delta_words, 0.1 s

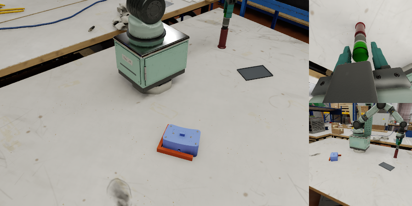R 382 617 1449, 0 100 1, 2 1 -100, 50. Camera 816, 0 65 76, 100 0 0

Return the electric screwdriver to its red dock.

R left 3 up 41 away 1 tipaway 0
